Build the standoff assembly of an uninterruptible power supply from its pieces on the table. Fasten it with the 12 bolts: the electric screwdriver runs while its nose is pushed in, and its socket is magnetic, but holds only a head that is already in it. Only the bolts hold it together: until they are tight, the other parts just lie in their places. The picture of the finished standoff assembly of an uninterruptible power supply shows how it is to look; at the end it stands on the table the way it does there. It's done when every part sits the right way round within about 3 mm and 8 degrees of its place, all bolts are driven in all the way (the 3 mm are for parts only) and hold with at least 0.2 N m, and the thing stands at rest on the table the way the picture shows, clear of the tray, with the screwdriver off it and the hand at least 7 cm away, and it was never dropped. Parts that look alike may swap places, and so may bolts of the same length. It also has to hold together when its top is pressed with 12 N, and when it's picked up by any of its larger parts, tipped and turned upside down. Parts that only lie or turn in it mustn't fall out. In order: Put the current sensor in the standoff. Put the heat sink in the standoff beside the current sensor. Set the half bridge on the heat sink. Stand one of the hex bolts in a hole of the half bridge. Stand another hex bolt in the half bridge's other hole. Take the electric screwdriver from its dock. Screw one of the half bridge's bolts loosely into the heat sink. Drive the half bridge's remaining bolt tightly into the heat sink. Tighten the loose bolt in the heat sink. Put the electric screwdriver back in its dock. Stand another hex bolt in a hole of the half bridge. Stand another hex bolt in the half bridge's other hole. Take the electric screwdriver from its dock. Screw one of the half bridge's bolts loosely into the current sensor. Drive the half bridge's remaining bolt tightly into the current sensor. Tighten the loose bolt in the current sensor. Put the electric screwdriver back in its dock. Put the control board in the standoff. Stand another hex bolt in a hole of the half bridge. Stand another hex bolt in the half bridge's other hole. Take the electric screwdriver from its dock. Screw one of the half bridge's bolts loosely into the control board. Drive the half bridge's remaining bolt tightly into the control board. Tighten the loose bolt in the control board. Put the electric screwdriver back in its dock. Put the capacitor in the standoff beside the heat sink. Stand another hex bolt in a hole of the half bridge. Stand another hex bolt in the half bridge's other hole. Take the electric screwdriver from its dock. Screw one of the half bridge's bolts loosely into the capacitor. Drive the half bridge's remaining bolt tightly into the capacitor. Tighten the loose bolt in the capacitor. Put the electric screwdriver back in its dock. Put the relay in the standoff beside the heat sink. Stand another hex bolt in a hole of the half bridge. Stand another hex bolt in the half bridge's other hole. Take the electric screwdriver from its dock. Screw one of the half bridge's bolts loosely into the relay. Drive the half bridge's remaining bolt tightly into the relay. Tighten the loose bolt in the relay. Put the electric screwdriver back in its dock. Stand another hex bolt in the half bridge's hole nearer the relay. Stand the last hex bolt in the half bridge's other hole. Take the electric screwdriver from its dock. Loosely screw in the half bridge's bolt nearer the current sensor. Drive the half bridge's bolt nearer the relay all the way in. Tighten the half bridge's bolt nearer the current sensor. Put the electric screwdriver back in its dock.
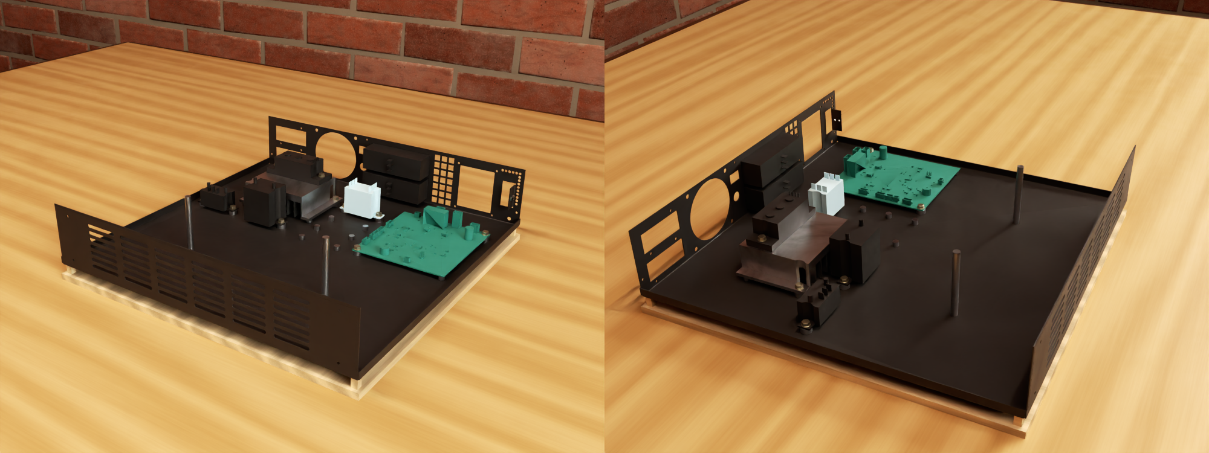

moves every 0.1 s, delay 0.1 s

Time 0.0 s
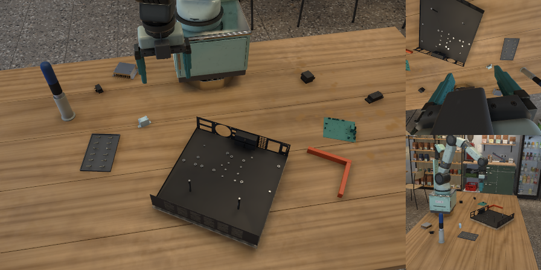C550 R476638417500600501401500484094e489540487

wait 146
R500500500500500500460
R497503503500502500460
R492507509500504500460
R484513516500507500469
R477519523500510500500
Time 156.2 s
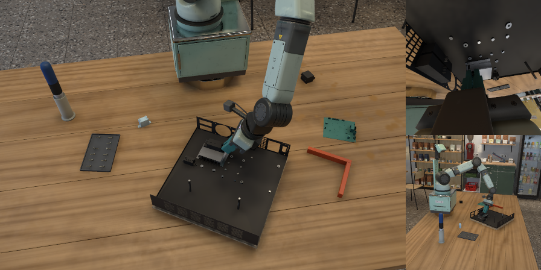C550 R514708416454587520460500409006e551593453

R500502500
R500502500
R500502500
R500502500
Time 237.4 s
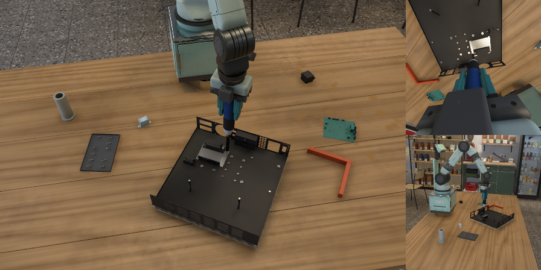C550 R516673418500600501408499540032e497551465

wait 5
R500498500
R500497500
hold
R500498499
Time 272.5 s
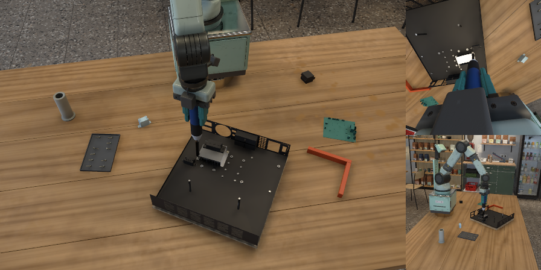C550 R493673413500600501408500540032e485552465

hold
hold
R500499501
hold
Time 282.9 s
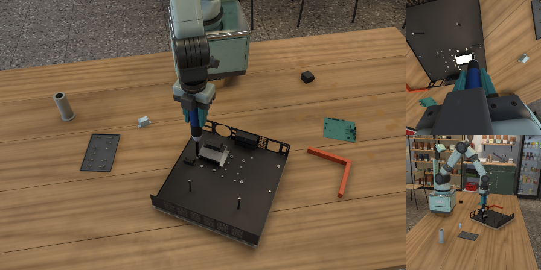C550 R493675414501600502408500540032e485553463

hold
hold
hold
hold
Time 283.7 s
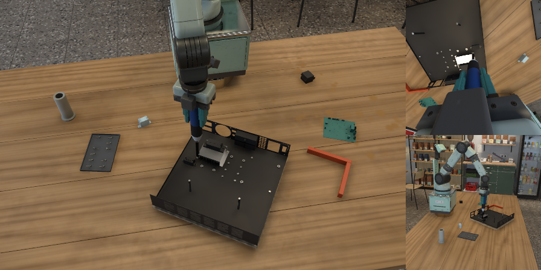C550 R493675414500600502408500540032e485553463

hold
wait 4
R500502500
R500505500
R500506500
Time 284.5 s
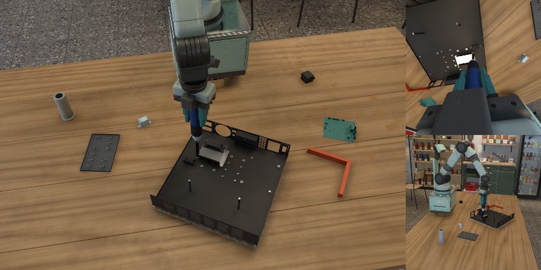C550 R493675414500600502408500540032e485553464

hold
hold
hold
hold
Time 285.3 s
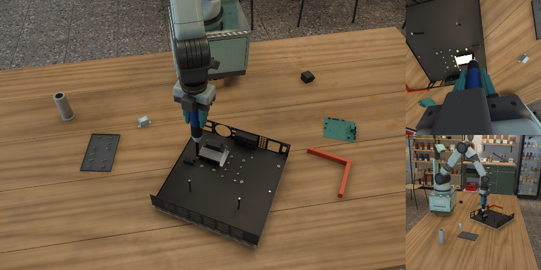C550 R493676414500600502408500540032e485553463

hold
hold
hold
hold
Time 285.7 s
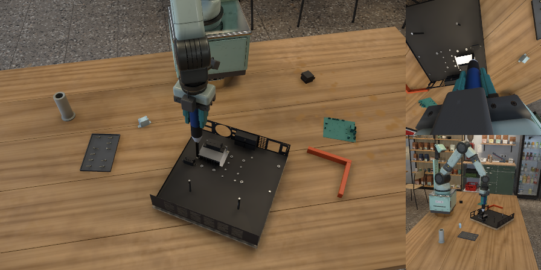C550 R493676414500600502408500540032e485553463

hold
hold
R500504500
hold
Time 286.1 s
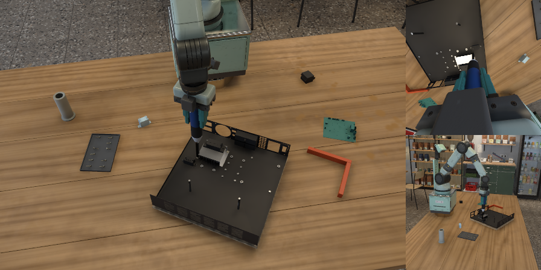C550 R493676414500600502408500540032e485553463

hold
hold
hold
hold
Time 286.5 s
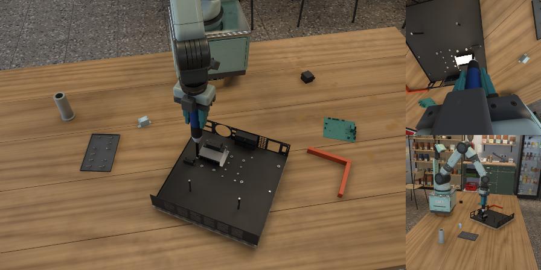C550 R493676414500600502408500540032e485553462

hold
hold
hold
hold
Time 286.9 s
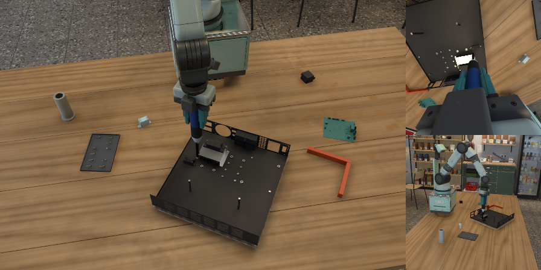C550 R493677414500600502408500540032e485553462

hold
R500503500
hold
hold
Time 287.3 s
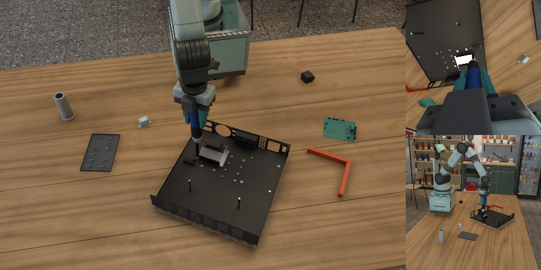C550 R493677414500600502408500539032e485553462

hold
hold
hold
hold
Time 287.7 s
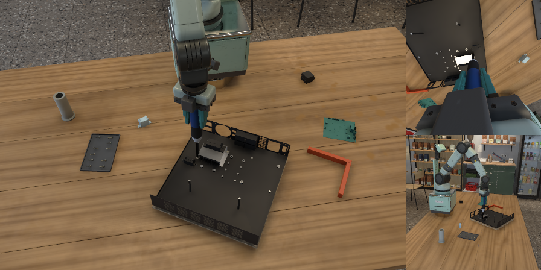C550 R493677414500600502408500540032e485553462

hold
hold
hold
R500502500
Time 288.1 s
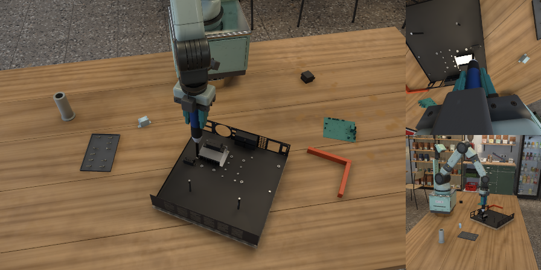C550 R493677414500600502408500540032e485553462

R500500500
R500498500
R500497500
R500497500
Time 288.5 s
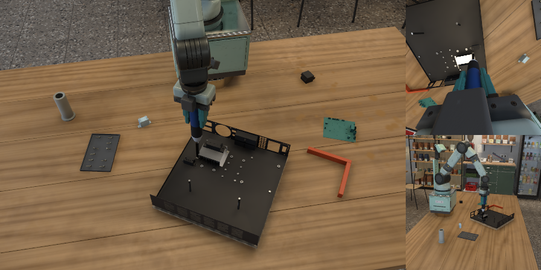C550 R493676414500600502408500539032e485553463

R499495500
R498492501
R497490501
R497486501
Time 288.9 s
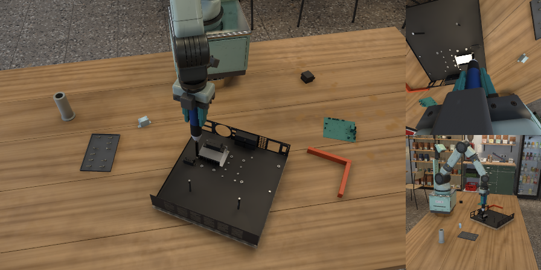C550 R493674414500600501408500540032e485552464

R498481501
R501479501
R506479500
R519479501
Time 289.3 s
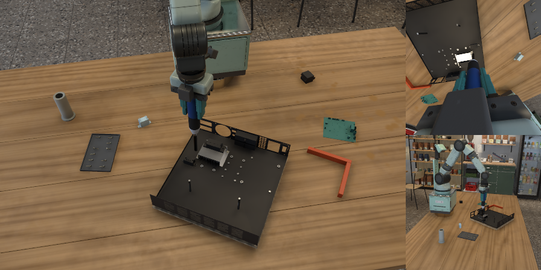C550 R492667415500600501408500540032e485549469

R533481502
R542492502
R543505501
R538514502
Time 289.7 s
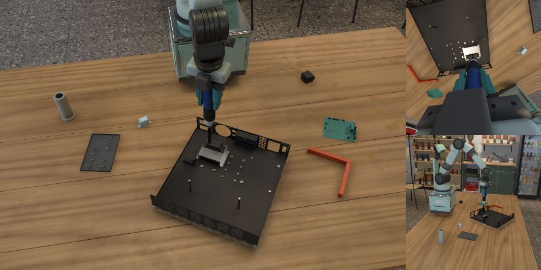C550 R505661415500600501408500540032e491546473

R528519502
R515518501
R506514500
R502507500
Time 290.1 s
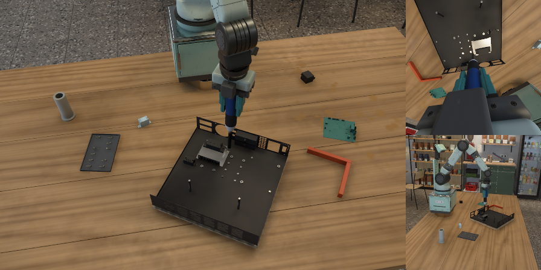C550 R517668416500600501408499540032e497550467

hold
R500499500
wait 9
R499500501
R499502501
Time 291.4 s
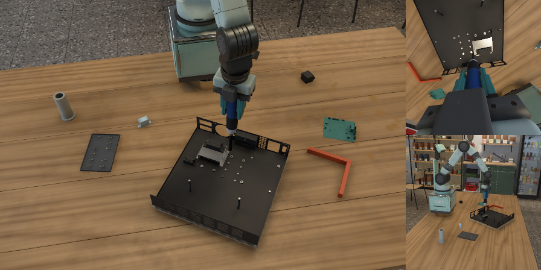C550 R518670416500600501408500540032e497551466

R498503502
R498503502
R498503502
R498503502
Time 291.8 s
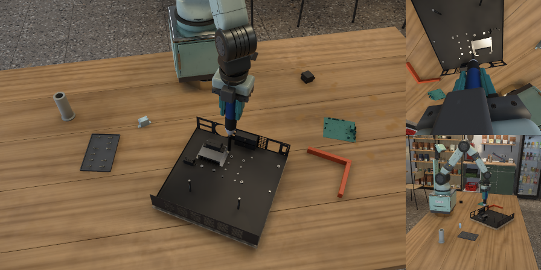C550 R517672417500600501408500540032e497551465

R498502502
R499502501
R499502501
R499501500
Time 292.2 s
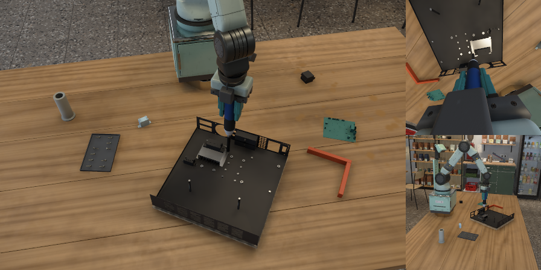C550 R516673417500600501408500540032e497551465

R499501500
hold
R499500501
R499500500
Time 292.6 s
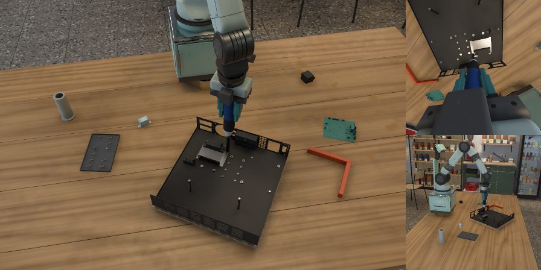C550 R516674418500600501408500540032e497552464

R500501500
hold
R500501500
R498501501
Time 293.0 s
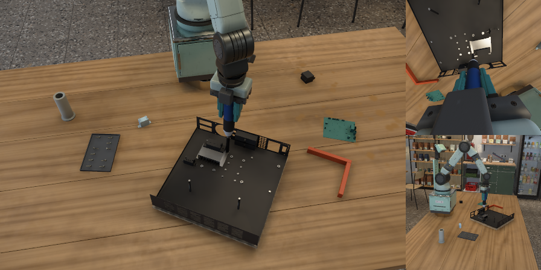C550 R516674418500600501408500540032e497552464

hold
R499501499
R500501498
R501502498
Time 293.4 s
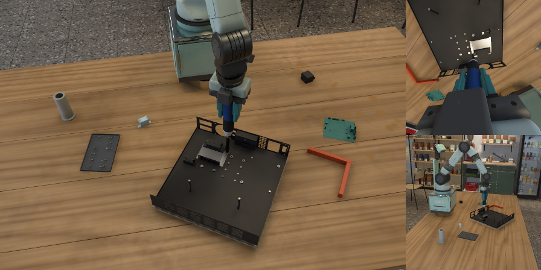C550 R515674417501600502408500540032e496552464

R502501500
R503501501
R502501502
R500501502
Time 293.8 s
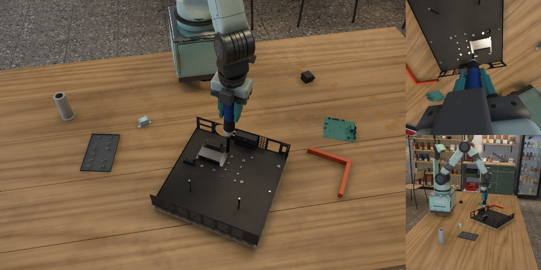C550 R516675417500600501408499540032e497552464

R499501502
R498501502
R498501501
R499501499
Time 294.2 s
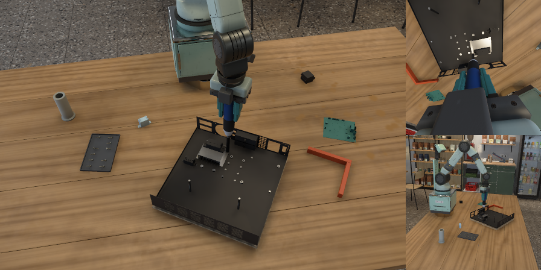C550 R516675418501600501408500539032e497551464

R500501499
R501503499
R500504500
R500506500
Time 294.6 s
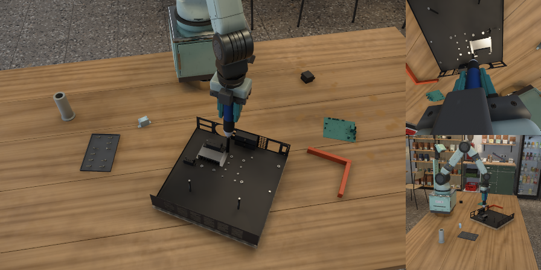C550 R516675418500600501408500540032e497552464

R500506500
hold
hold
hold
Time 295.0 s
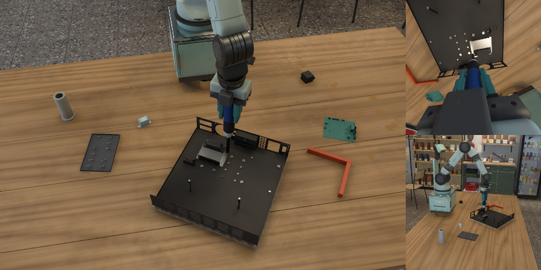C550 R516676418500600501408500540032e497552463

hold
hold
R500503500
hold
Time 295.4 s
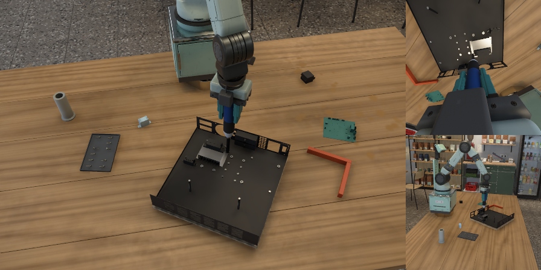C550 R516676418500600501408500540032e497552463

hold
hold
R500503500
hold
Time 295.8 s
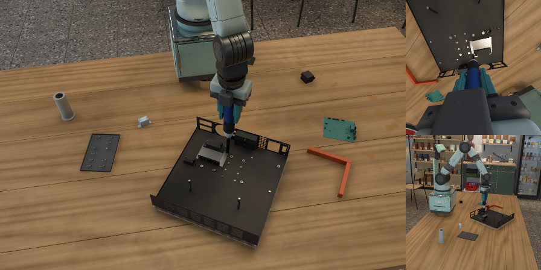C550 R516676418500600501408500540032e497552463

hold
R500503500
hold
hold
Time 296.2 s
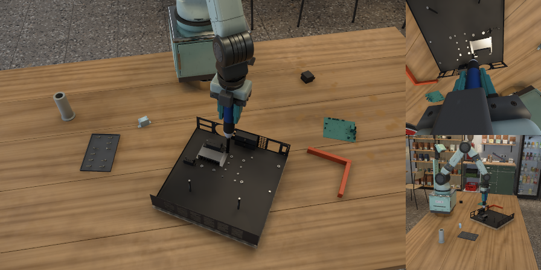C550 R516676418500600501408500540032e497553463

hold
R500503500
hold
hold
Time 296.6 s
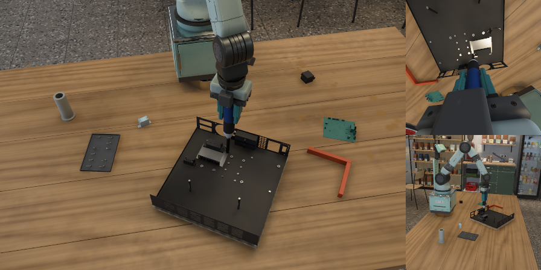C550 R516676418500600502408500540032e497553463

hold
R499503500
hold
hold
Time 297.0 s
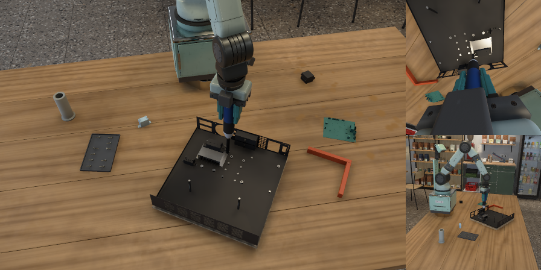C550 R516677418501600501408500539032e497553463

hold
hold
hold
hold
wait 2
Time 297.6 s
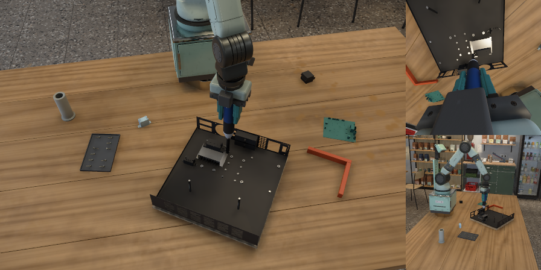C550 R516677418501600501408500539032e497553463

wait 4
R500502500
R500501500
R500499500e498500500
R500497500
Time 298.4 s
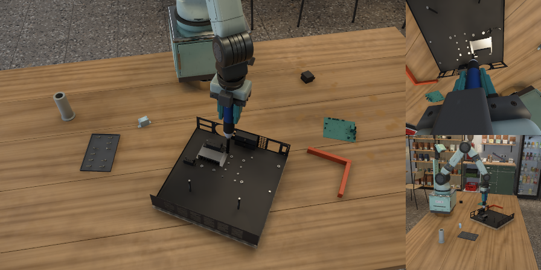C550 R516676418501600501408500539032e497553463

R499496500
R500495500
R501493499
R503492498
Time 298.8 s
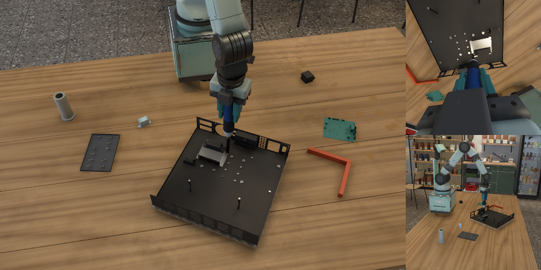C550 R516675418501600501408500540032e496552463

R503487498
R502481499
R498479501500501500500
R492479503
